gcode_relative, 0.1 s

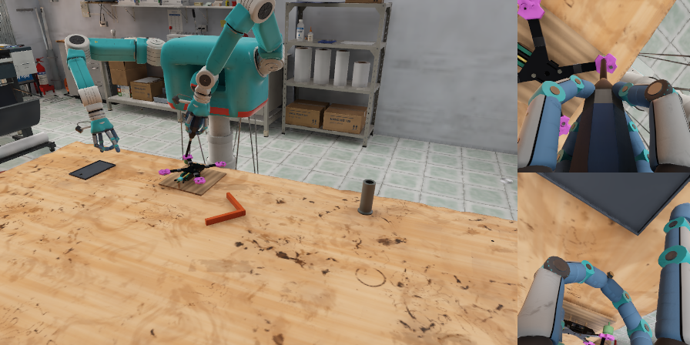R 440 -253 83, 7 28 -96, -94 35 4, 0, tips 0 -5 110, 80 0 120, 0 5 111, -75 0 122. L 329 67 176, -1 -35 -94, -13 -93 35, 27, tips 0 20 122, 20 0 122, 0 -20 122, -20 0 122. Base. Camera 1450 790 635, -83 -34 -44, -38 93 0

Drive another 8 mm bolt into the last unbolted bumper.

T1 G91 G1 X-0.5 Y3.3 Z1.2 A0.5 B-2.6 C6.6 S0.0
T2 G91 G1 X0.6 Y-0.3 Z2.8 A0.0 B0.0 C0.0 S11.7
T2 M100 (ring) 0.0 0.0 1.0
